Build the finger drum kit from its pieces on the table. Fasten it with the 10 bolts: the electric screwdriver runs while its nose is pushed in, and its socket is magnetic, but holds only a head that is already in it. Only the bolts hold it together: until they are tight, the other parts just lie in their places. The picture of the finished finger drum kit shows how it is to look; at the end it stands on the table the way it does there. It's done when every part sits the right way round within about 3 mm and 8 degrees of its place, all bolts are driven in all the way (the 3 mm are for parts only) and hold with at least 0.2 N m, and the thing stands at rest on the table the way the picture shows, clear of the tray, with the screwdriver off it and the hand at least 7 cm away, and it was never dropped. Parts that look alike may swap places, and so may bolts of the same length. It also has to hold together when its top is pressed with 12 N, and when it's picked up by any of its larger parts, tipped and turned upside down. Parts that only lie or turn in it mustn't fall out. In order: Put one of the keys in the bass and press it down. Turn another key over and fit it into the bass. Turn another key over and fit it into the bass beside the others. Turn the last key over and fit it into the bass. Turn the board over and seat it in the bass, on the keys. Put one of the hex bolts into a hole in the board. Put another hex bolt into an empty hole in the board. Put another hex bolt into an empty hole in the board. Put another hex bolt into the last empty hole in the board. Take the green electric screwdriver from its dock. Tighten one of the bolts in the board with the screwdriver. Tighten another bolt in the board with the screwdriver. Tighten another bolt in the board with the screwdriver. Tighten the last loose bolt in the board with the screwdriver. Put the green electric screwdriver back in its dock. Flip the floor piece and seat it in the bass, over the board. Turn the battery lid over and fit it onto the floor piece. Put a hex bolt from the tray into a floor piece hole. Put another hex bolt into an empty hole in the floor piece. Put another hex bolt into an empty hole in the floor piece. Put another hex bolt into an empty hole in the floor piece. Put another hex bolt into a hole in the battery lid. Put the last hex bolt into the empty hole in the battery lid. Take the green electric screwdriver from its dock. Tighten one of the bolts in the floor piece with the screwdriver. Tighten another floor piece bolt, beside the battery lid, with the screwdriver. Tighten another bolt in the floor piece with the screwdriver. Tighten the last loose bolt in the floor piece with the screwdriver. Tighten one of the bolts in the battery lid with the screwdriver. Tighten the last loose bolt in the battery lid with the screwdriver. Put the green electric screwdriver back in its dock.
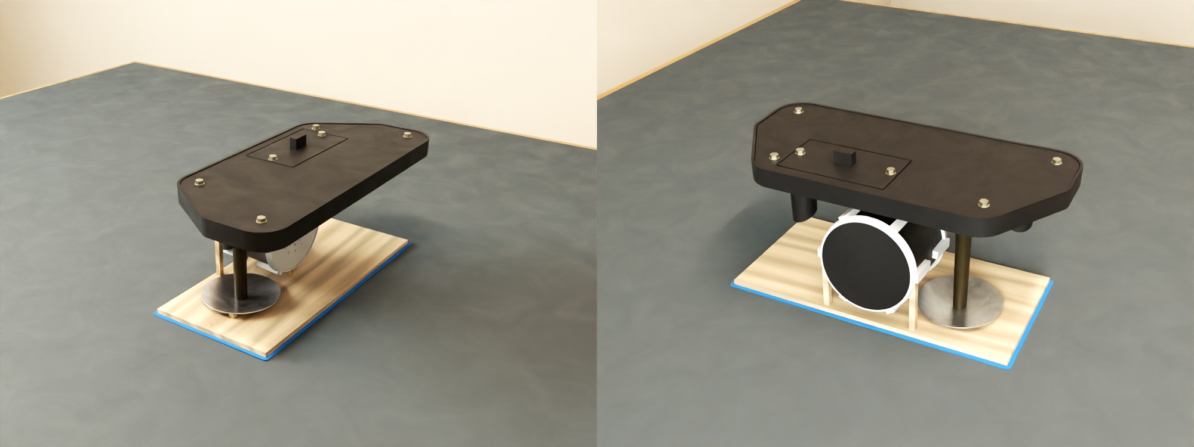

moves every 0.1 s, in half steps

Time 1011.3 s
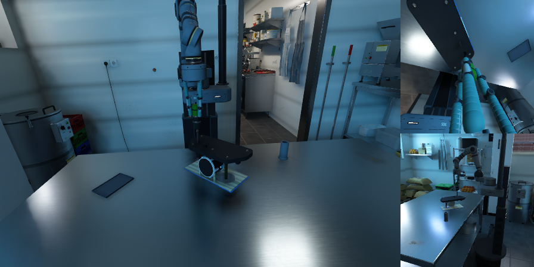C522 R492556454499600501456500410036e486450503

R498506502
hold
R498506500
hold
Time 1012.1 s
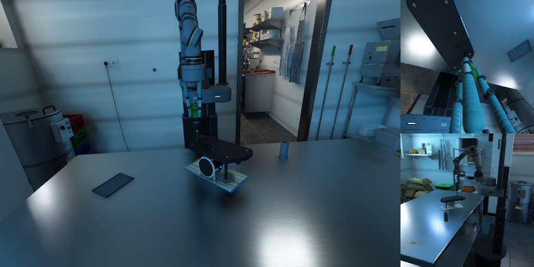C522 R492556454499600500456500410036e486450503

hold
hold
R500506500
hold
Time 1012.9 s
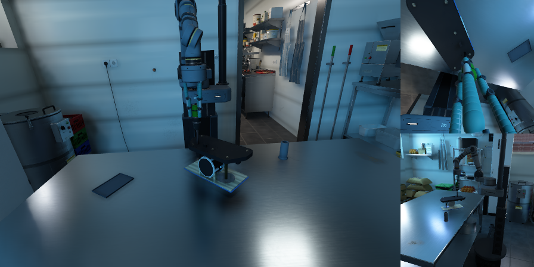C522 R492557454500600501456500410036e486450502

hold
hold
hold
R500506500
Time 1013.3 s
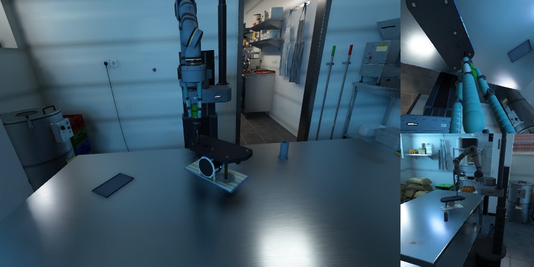C522 R492557454499600501457500410036e486450502

R500508500
hold
hold
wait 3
R498508500
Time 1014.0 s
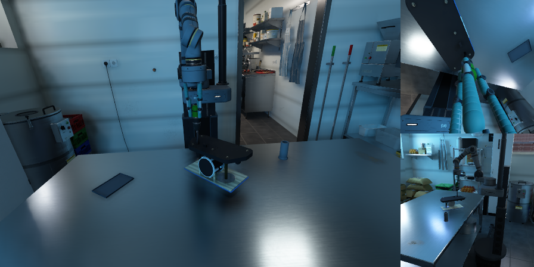C522 R492557454499600501457500410036e486450502

hold
hold
hold
hold
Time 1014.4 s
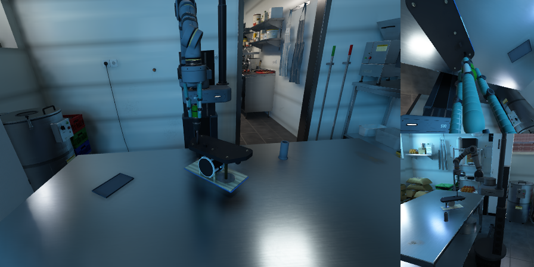C522 R492557454500600500457500410036e486450502

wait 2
R500504500
R500498500
R500492500
hold
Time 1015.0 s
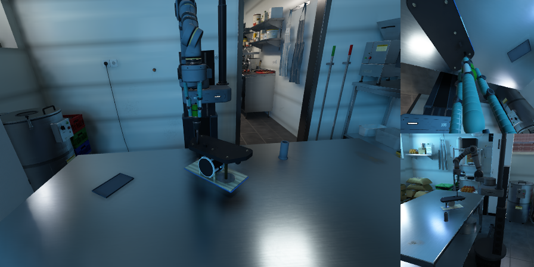C522 R492556454499600501457500410036e486450503

R500500500
R498508500
R498514500
R498512500
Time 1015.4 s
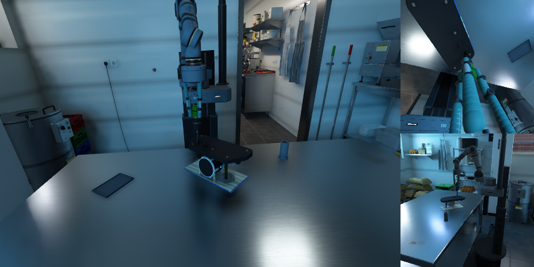C522 R492557454500600500457500410036e486450502

R500508500
hold
hold
hold
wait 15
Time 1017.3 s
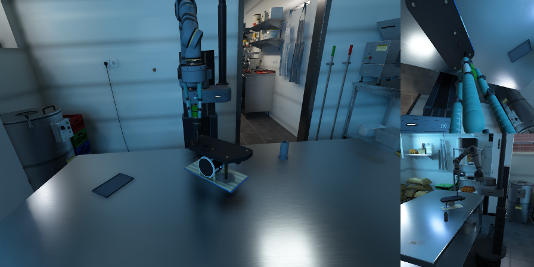C522 R492557454499600500456500410036e486450502

hold
hold
hold
hold
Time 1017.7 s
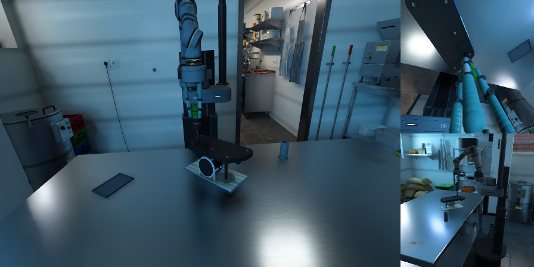C522 R492557454499600500456500410036e486450502

hold
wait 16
R500500500
R500484500
R496472501
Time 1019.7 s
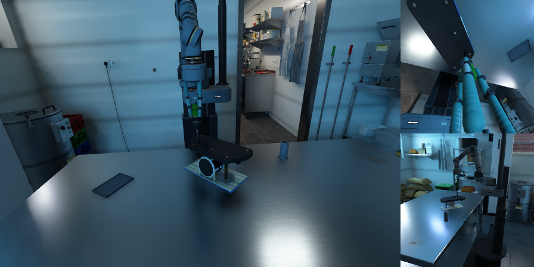C522 R492555454499600501456501410036e486450503

R490468500
R481472498
R473486497
R473498497
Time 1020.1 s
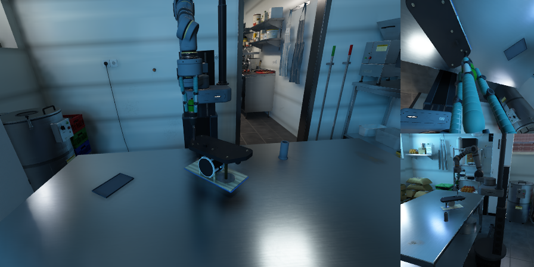C522 R487551454499600501457501410036e484449505

R484510499
R494514501
hold
hold
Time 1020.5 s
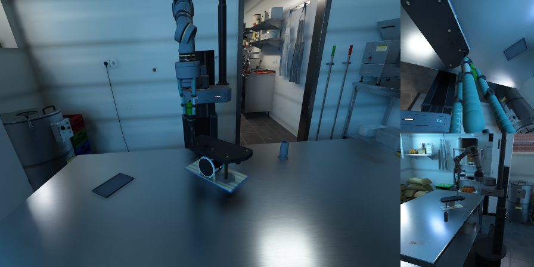C522 R486553454499600501456501410036e483450504

hold
hold
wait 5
R500502500
R500508500
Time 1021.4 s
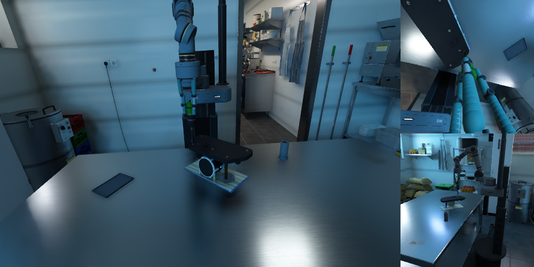C522 R486553454499600501456500410036e483450504

R502510500500500498500
R502508500
R500506502
R498506500
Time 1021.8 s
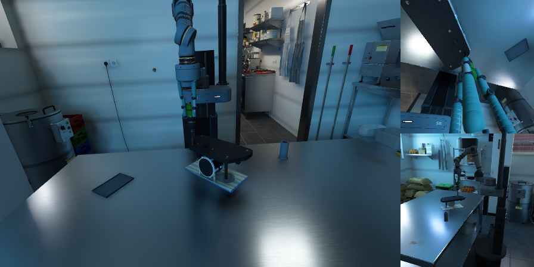C522 R486555454500600501456501410036e483450503

R500498500
hold
hold
hold
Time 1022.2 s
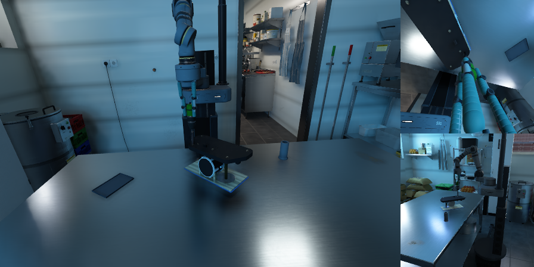C522 R486555454500600501456501410036e483450503

hold
hold
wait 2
R498502500
R498504500
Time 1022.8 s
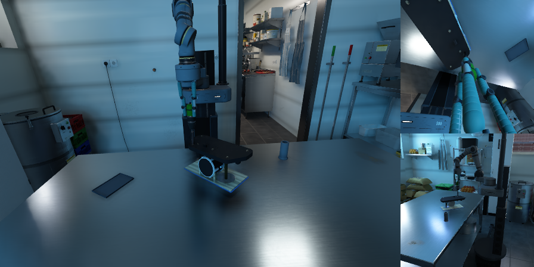C522 R486555454500600501457501410036e482450503

R498508500
hold
hold
hold
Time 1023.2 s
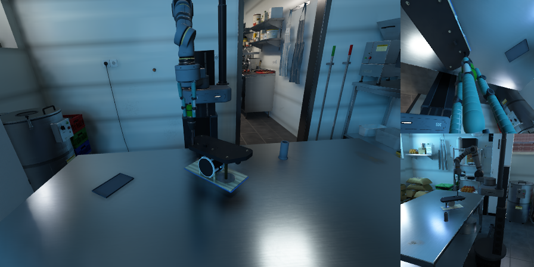C522 R486556453500600500457500410036e482450503

R499506504
R501508504
hold
hold
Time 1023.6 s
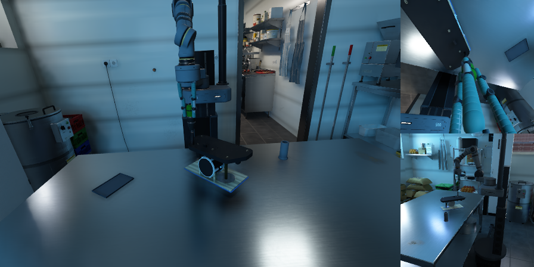C522 R486556454500600501456500410036e483450503

R500506500
hold
R500506500
hold
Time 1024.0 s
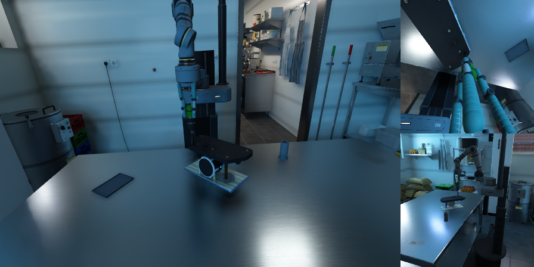C522 R486557454500600501457500409036e482450502

R500506500
R500508500
hold
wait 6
R500504500
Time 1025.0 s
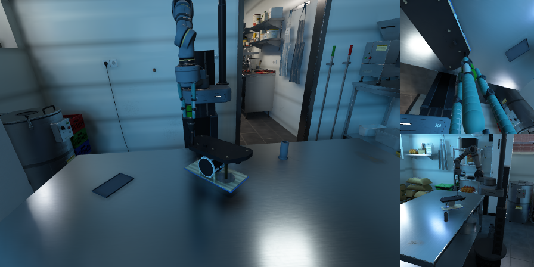C522 R486557454500600501457500410036e482450502

R500498502
R500492502
hold
R500498502
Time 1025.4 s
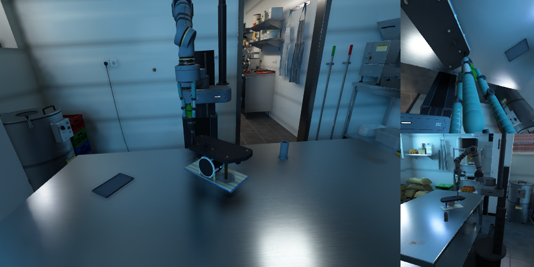C522 R486556454500600501456500410036e482450503

R500506502
R500512502
R500512500
hold
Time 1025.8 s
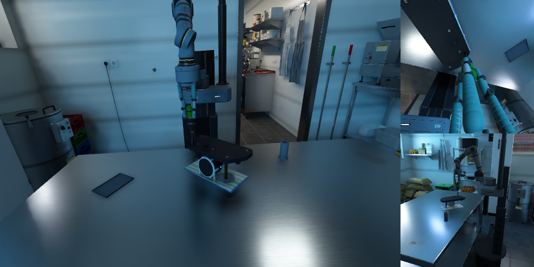C522 R486557454500600500458500409036e482450503

hold
hold
hold
hold
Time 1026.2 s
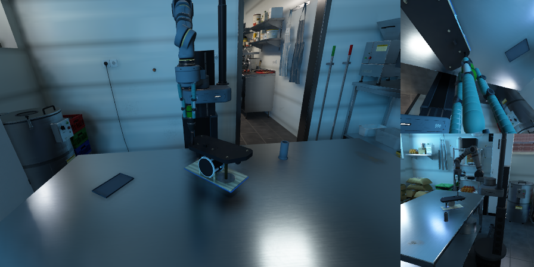C522 R486557454500600500457500410036e482450502

hold
hold
R500498502
R500484502
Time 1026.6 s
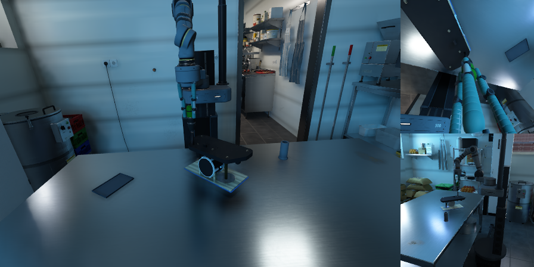C522 R486556454500600500457500410036e482450503

R507474497
R518470488
R532476477
R548486466
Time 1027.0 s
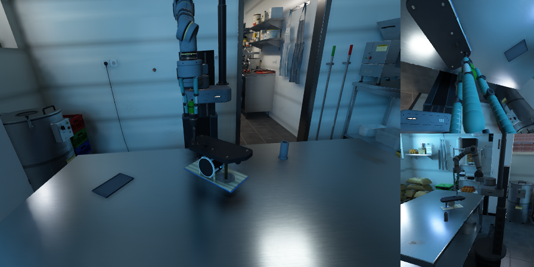C522 R490551452500600501456501410036e484450503

R559492458
R563494457
R559496460
R549500468
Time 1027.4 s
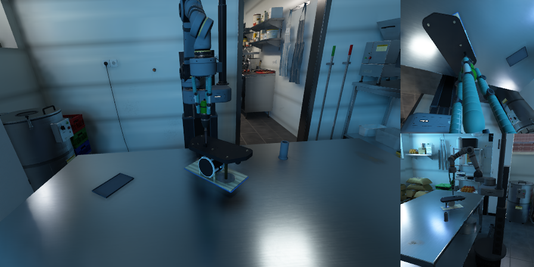C522 R503550442500600501456501410036e492453494

R536508477
R522514486
R509512494
R502504500
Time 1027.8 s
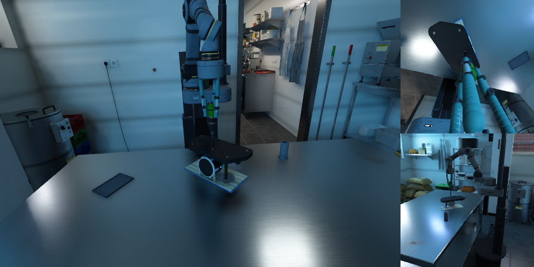C522 R508553439500600501456501410036e495454490

R500500500
hold
hold
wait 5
R500500500
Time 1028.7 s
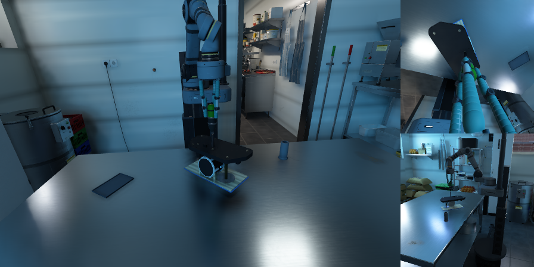C522 R508553439500600501456501410036e495454490

R500504500500500502500
R500506500
R500506500
R500506500
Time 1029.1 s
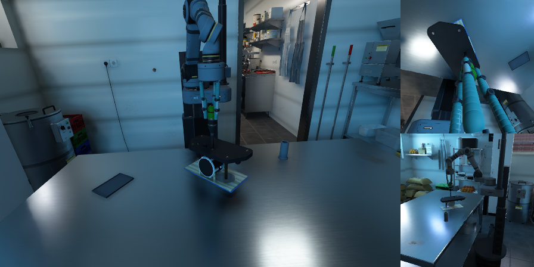C522 R508555439499600501456501410036e496455489

R500506500
R500506500
R500498500
hold
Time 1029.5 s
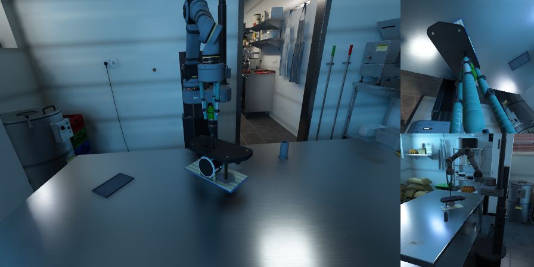C522 R508555439499600501456500410036e496455489

hold
hold
hold
hold
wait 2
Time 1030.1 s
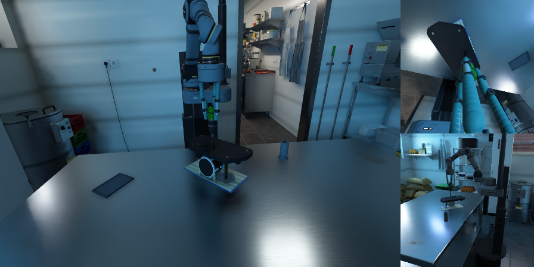C522 R508556439499600501456501410036e496455489

R498502502
R498506502
R498510500
hold
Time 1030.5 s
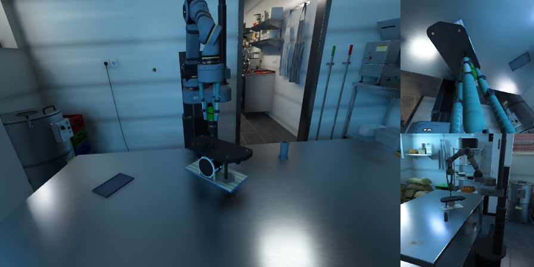C522 R508556439500600501457500410036e496455489

hold
R498508500
hold
hold
